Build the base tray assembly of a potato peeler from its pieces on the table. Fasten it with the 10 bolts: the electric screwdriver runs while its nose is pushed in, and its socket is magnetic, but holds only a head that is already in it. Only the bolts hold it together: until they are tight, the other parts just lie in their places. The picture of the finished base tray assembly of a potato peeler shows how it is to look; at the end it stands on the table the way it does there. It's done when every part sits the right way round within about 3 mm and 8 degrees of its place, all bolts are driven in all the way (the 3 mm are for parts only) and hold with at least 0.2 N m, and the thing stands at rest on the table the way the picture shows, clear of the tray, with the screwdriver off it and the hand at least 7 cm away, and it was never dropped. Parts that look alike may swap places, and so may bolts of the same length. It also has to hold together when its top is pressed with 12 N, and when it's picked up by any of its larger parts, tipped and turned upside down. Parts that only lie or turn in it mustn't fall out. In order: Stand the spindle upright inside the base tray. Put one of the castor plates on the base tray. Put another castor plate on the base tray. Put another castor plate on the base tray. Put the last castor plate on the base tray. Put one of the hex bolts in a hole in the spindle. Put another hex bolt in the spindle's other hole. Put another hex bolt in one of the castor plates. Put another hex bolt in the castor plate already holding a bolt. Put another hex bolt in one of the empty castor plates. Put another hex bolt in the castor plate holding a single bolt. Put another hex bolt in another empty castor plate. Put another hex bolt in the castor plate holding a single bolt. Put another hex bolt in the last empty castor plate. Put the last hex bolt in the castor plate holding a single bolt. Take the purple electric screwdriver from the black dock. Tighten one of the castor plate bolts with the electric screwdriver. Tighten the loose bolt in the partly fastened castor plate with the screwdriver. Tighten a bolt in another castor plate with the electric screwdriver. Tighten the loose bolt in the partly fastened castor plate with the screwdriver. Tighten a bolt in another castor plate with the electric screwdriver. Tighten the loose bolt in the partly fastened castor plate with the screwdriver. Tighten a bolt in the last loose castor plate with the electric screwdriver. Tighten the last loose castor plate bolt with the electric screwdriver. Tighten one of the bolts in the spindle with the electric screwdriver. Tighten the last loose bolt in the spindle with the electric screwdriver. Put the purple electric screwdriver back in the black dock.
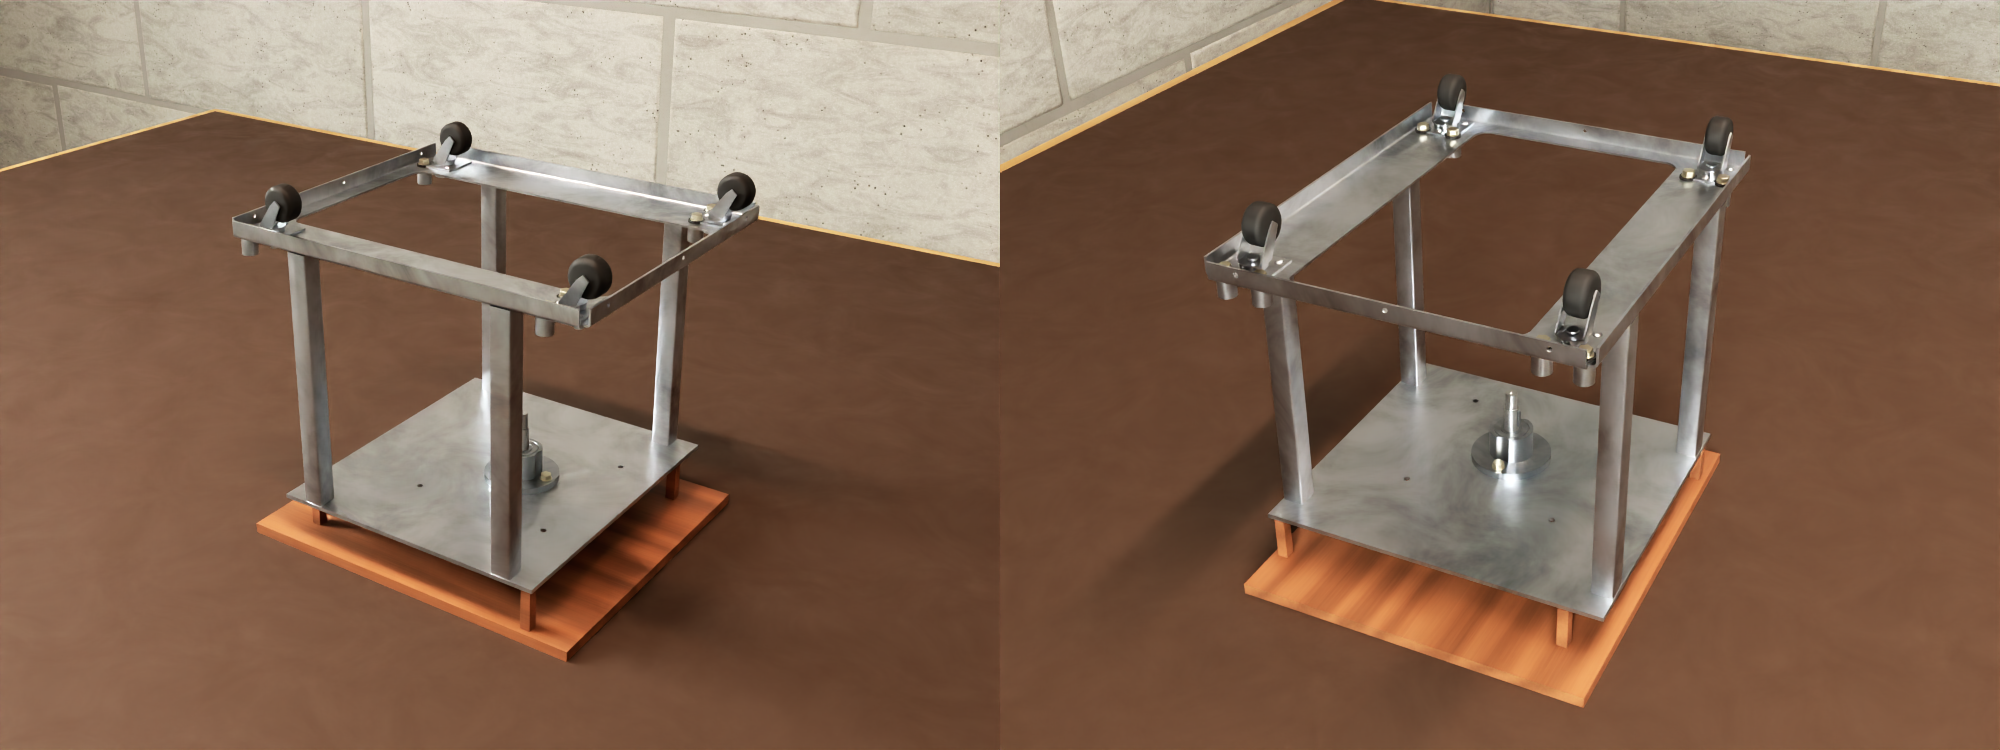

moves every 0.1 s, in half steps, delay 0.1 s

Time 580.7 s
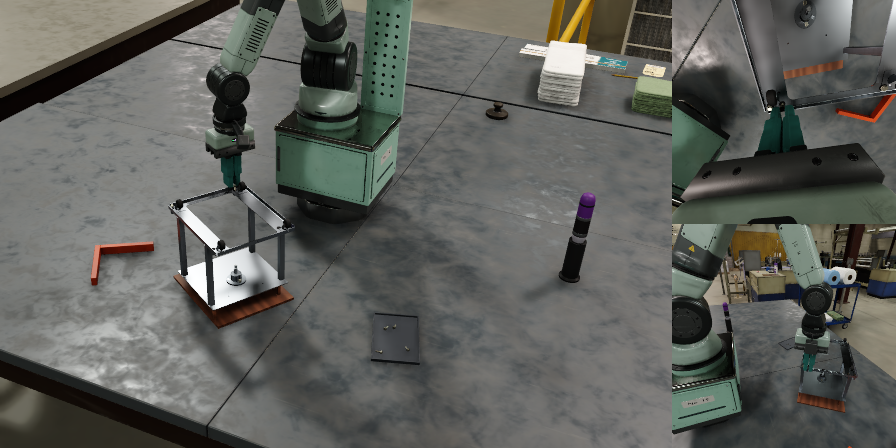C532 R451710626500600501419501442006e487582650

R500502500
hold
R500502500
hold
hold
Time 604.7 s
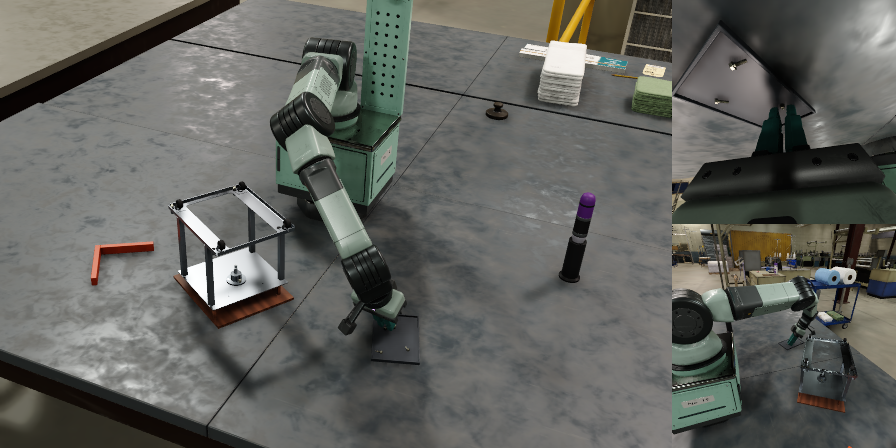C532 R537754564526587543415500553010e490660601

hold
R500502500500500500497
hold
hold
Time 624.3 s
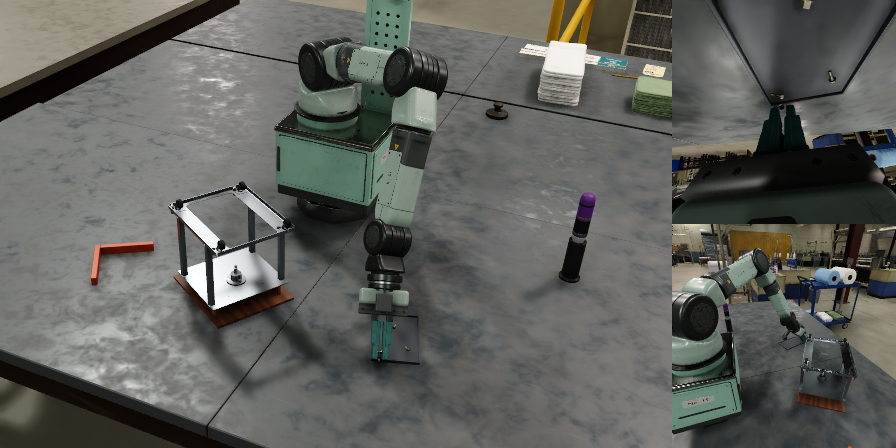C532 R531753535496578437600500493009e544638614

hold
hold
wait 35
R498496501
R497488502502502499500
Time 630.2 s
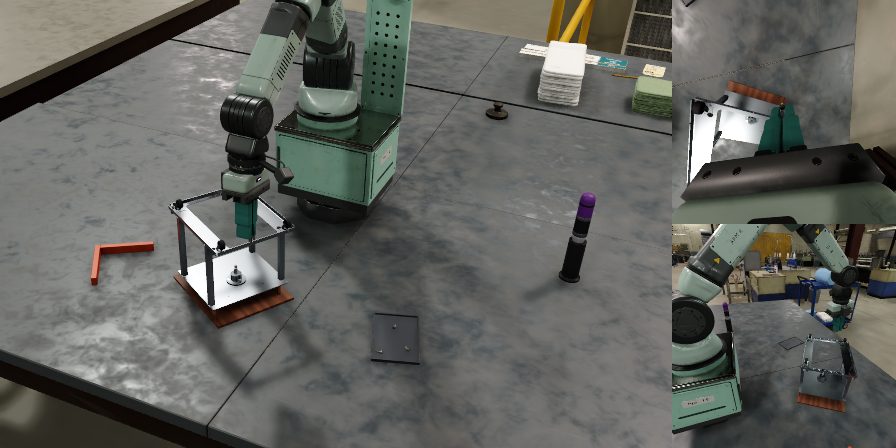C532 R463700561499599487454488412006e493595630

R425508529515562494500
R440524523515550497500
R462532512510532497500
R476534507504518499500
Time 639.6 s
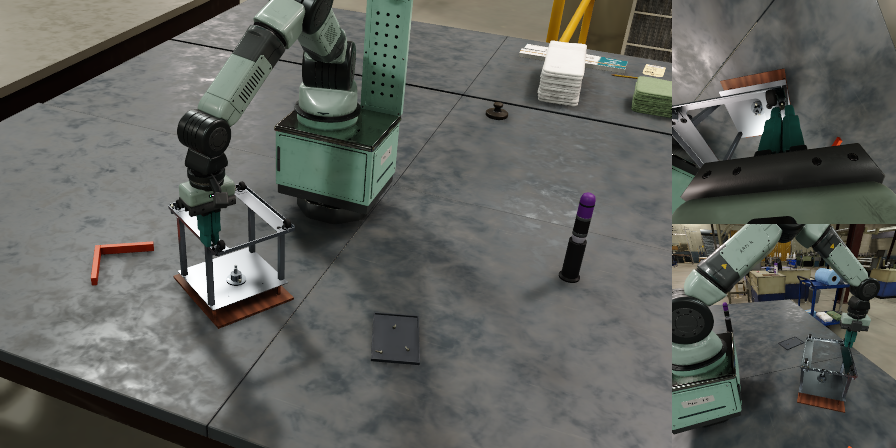C532 R447710567500600500419500442006e488606621

R500500500500500500504
hold
hold
hold
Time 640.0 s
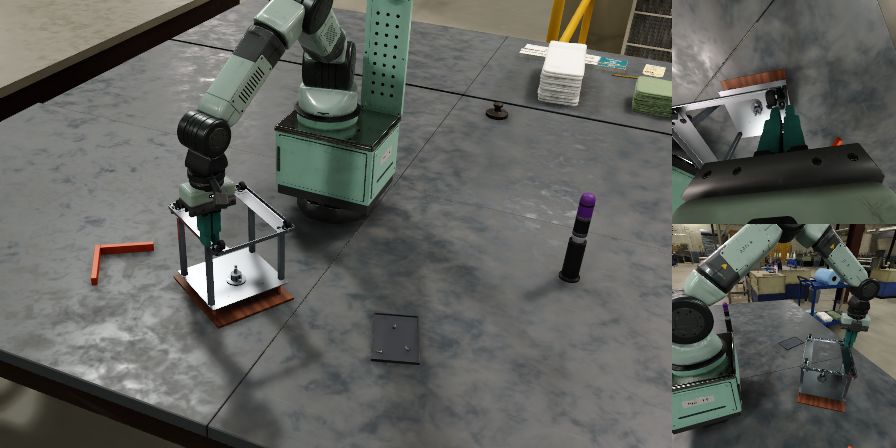C532 R447710567500600500419500442010e488606621

hold
hold
hold
hold
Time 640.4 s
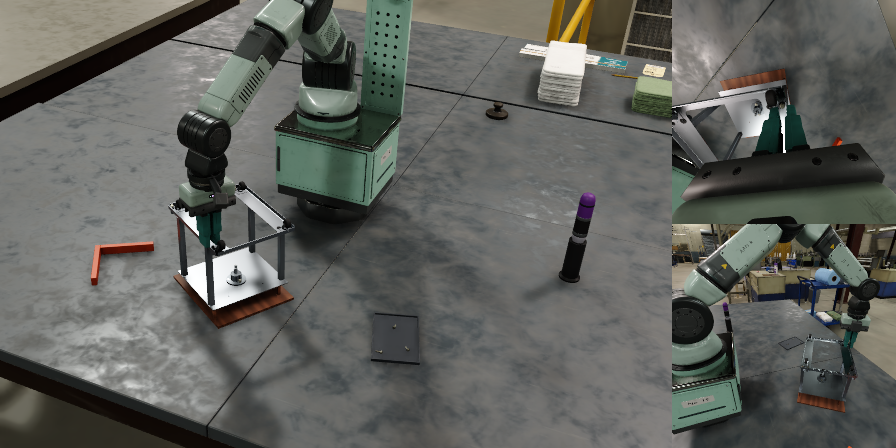C532 R447710567500600500419500442010e488606621

hold
hold
hold
hold
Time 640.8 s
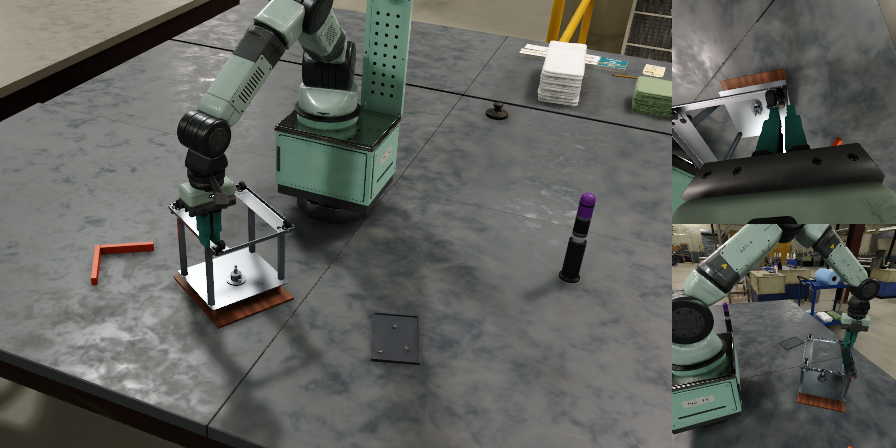C532 R447710567500600500419500442010e488606621

hold
hold
hold
hold
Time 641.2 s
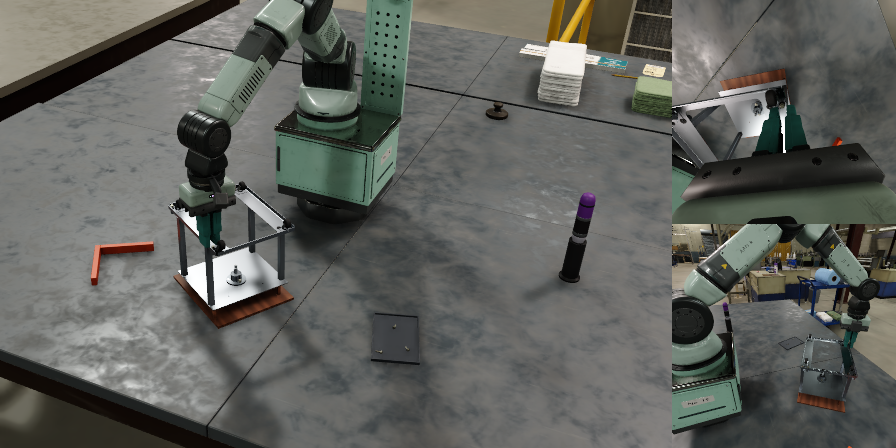C532 R447710567500600500419500442010e488606621

hold
hold
hold
hold
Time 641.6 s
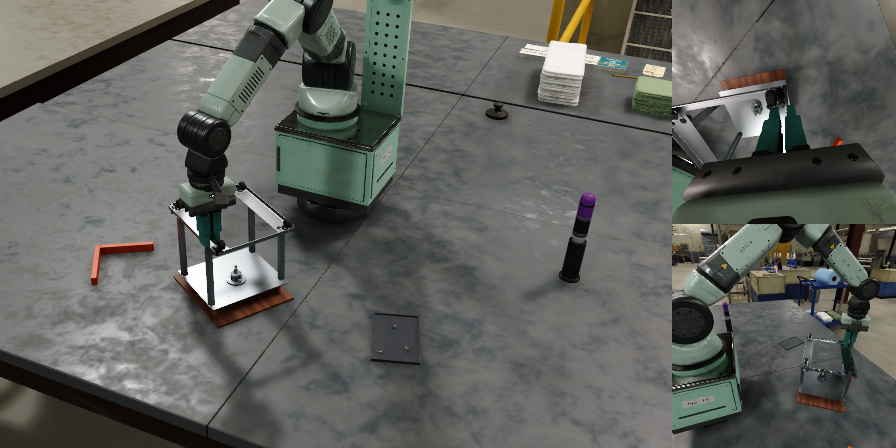C532 R447710567500600500419500442010e488606621

hold
hold
hold
hold
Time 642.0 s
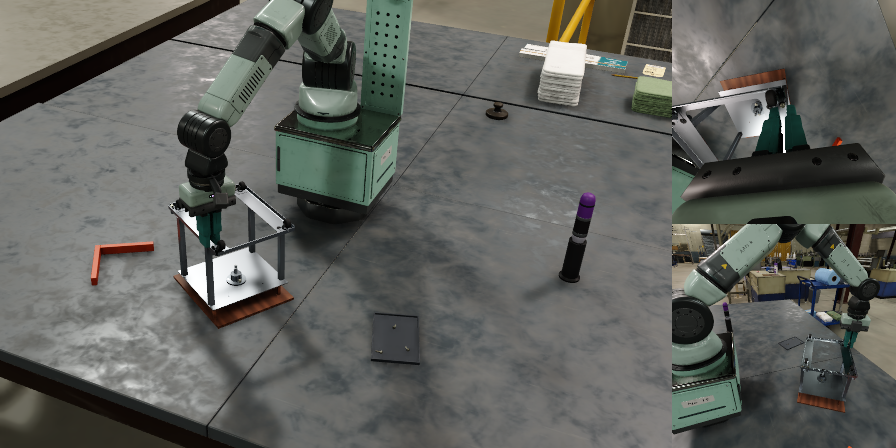C532 R447710567500600500419500442010e488606621

hold
hold
hold
hold
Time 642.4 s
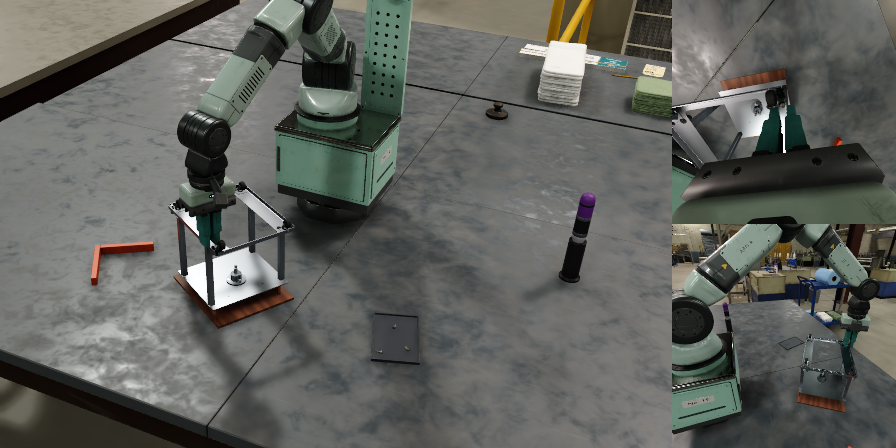C532 R447710567500600500419500442010e488606621

hold
hold
hold
hold
hold
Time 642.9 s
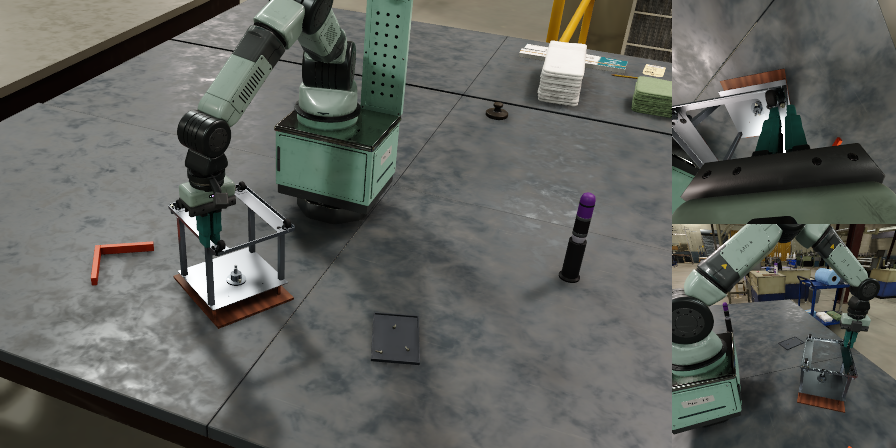C532 R447710567500600500419500442010e488606621

hold
hold
hold
hold
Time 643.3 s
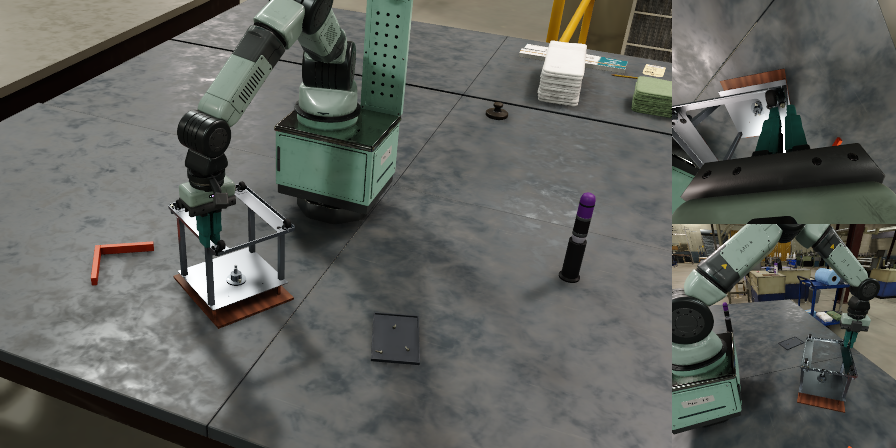C532 R447710567500600500419500442010e488606621

hold
hold
hold
hold
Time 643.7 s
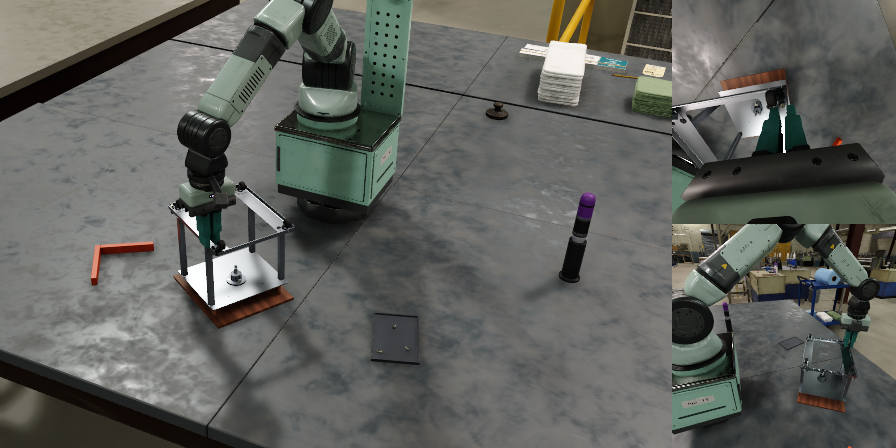C532 R447710567500600500419500442010e488606621

hold
hold
hold
hold
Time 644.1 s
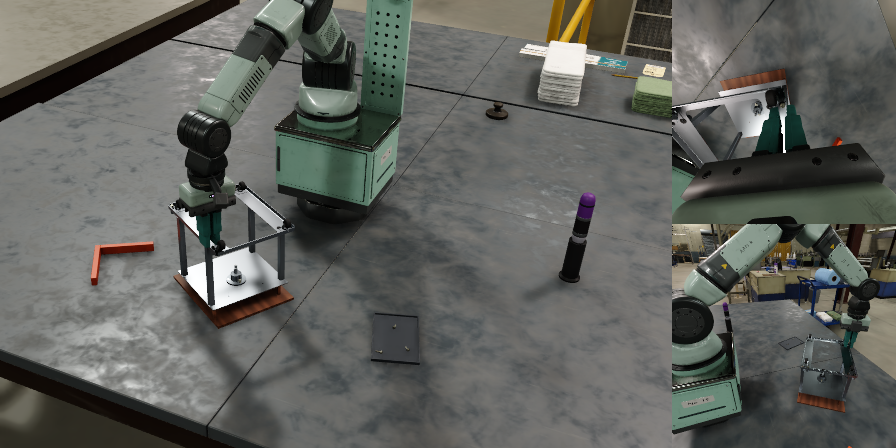C532 R447710567500600500419500442010e488606621

hold
hold
hold
hold
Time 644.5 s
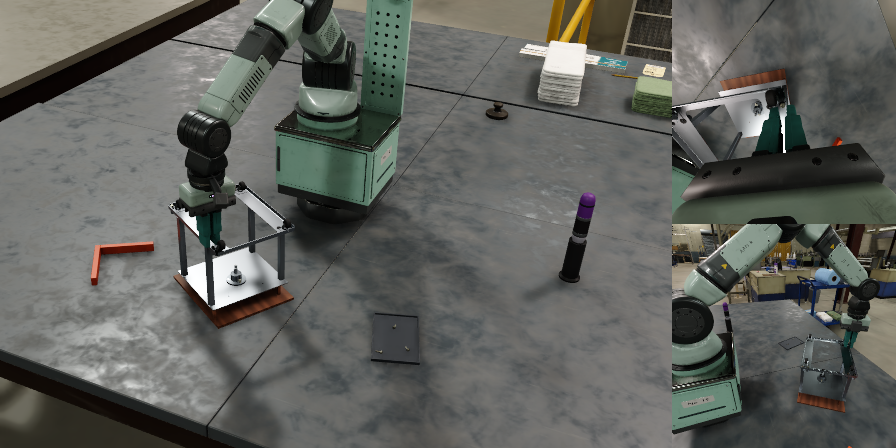C532 R447710567500600500419500442010e488606621

hold
hold
hold
hold
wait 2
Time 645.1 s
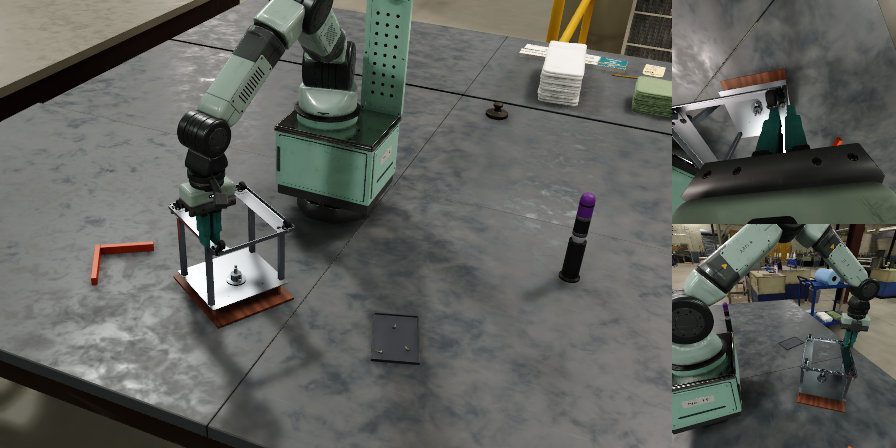C532 R447710567500600500419500442010e488606621

hold
hold
hold
hold
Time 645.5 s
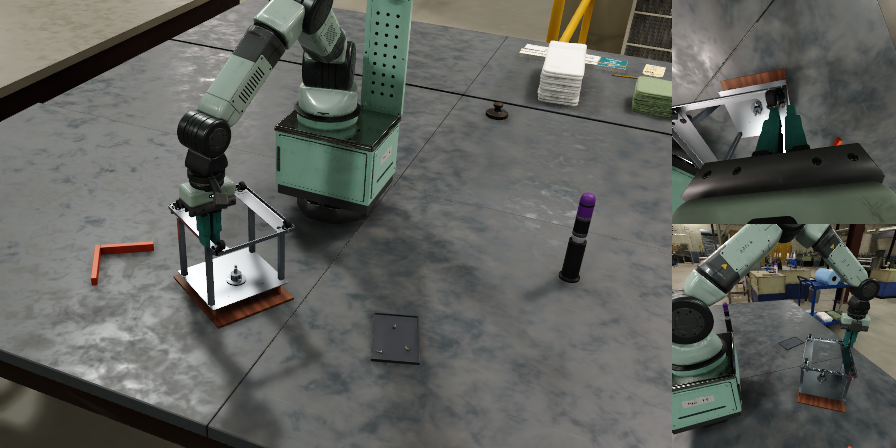C532 R447710567500600500419500442010e488606621

hold
hold
hold
hold
hold
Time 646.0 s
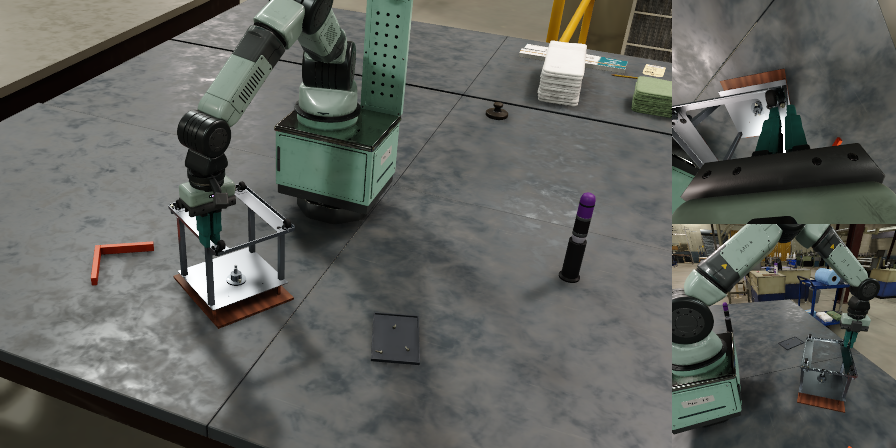C532 R447710567500600500419500442010e488606621

hold
R499492498
R500482497
R504470499500494500500
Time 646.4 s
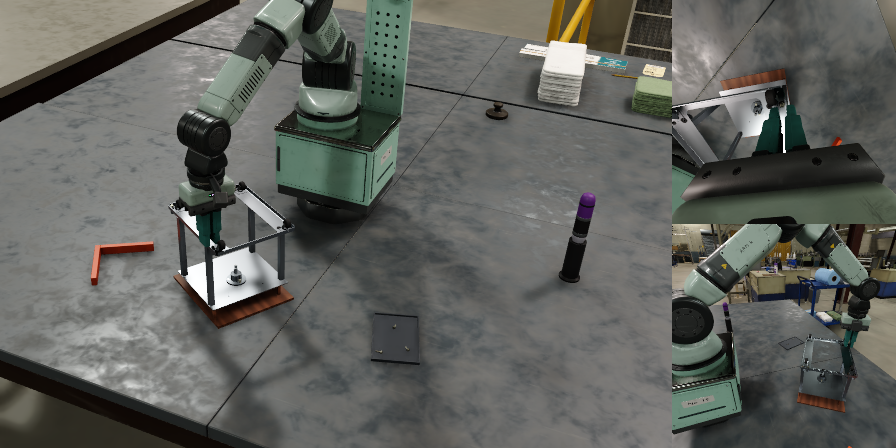C532 R447710567500600500419500442010e488605621

R510464500502484499500
R523464501503466498500
R534466500505446497500
R547476501505428494500
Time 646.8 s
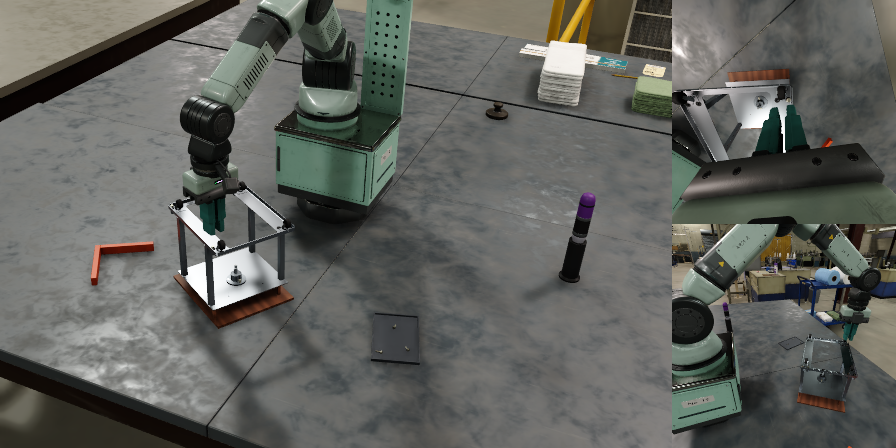C532 R450702567501600501430501429010e489602624

R554486500505414494500
R557496501506410491500
R558498498506408491500
R558502498505408489500
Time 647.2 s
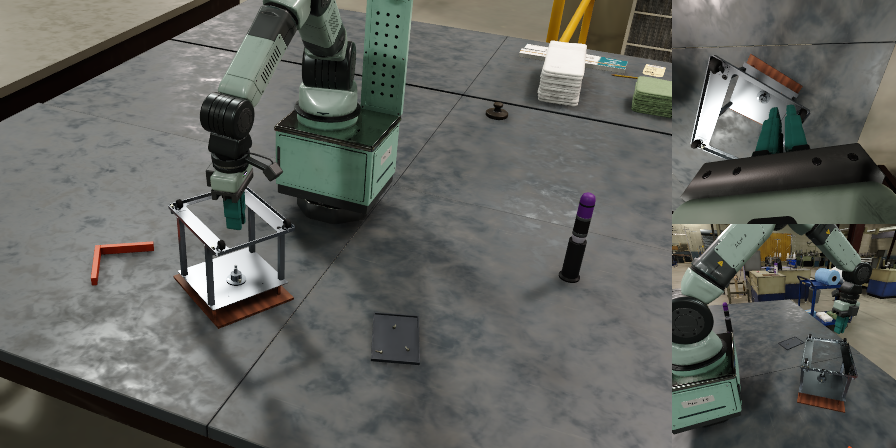C532 R461699567504600507485507401010e489599626

R559502500505408487500
R556502499504410485500
R558504498503410483500
R559508500503408483500
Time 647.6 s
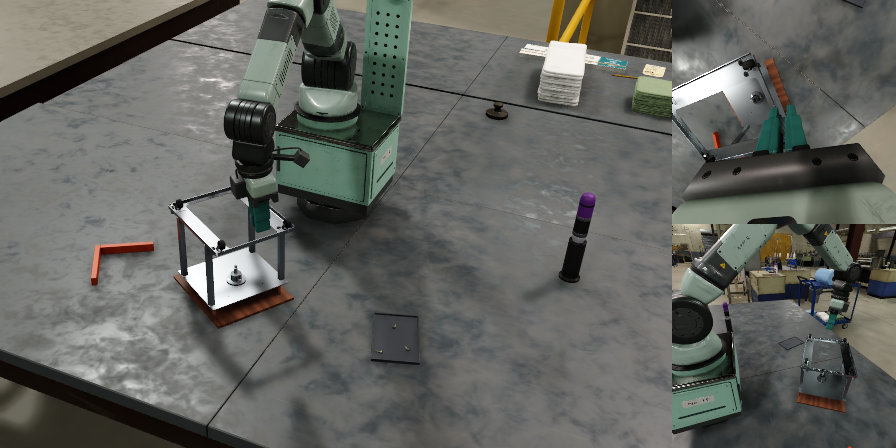C532 R474699566506599513551508414010e488599626

R557512501502412482500
R556520499500412480500
R556530499500410480500
R558542498501410477500
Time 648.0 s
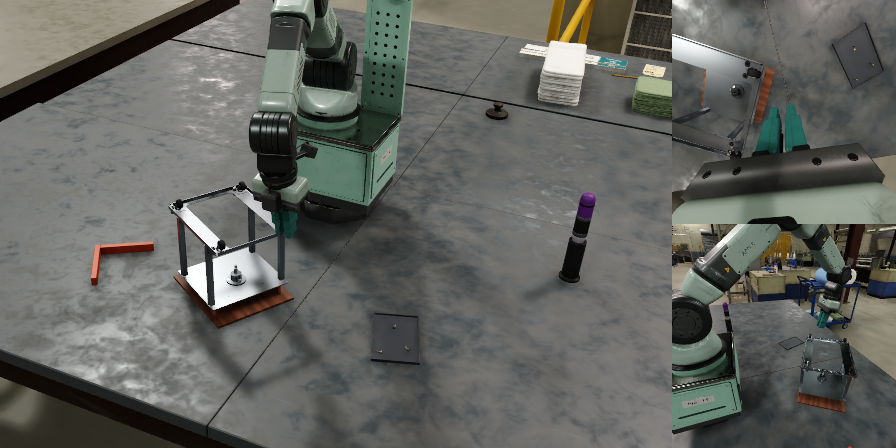C532 R486703566509598519593499463010e487602625

R558548498500412476500
R556548499497414475500
R556548499496414474500
R556548499497414472500
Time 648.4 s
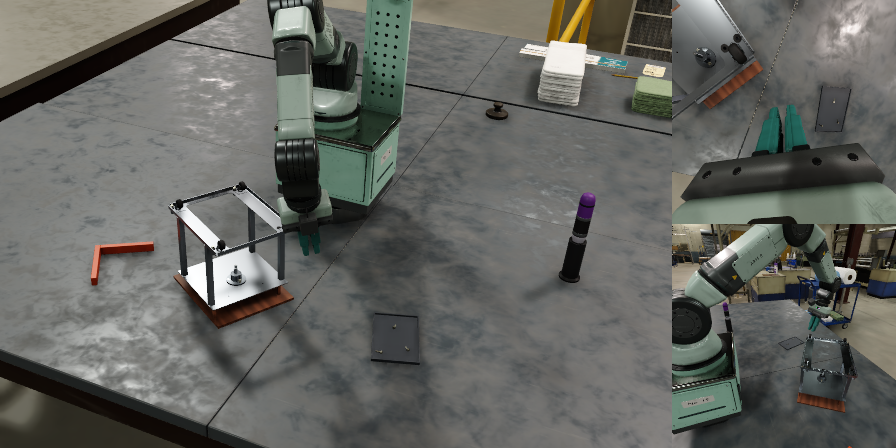C532 R498713566512596525595481526010e485609619

R557550501497416472500
R557548501496416471500
R556548499495416469500
R555548498494418467500
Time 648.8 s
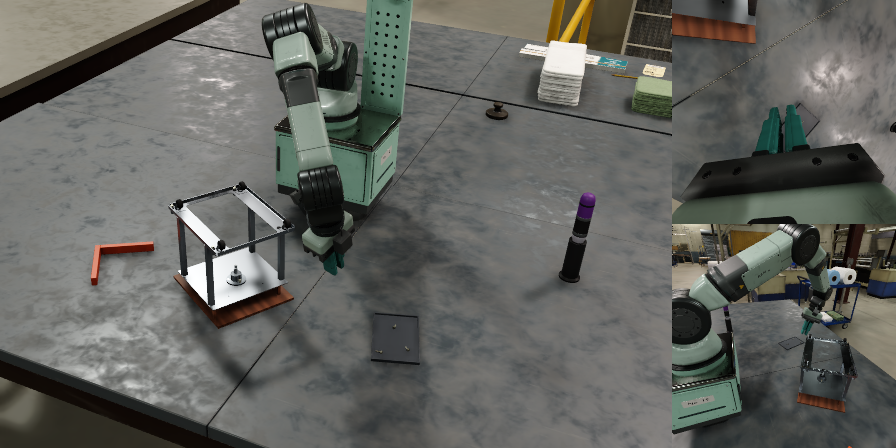C532 R508722566514594531563467571010e484619613

R556550499493418466500
R556548499493420466500
R556548499493420466500
R556548499492422464500
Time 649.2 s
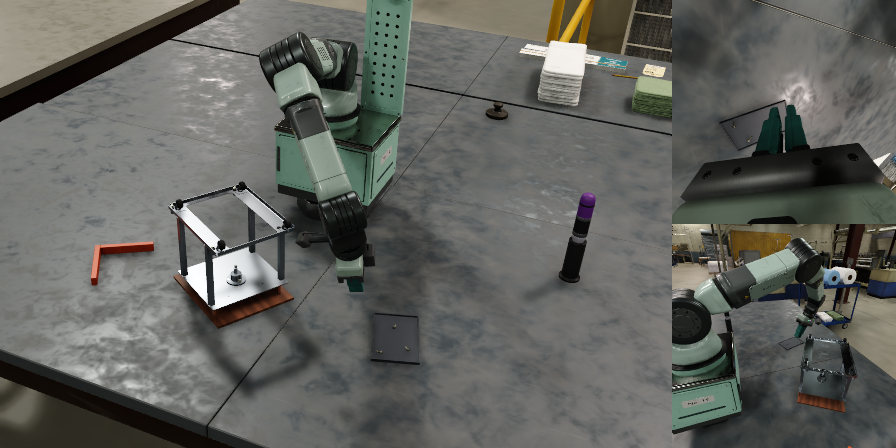C532 R520732566517592536503463593010e484632607

R553550499492422461500
R553550499491422460500
R553548499489424461500
R549544499492432464500
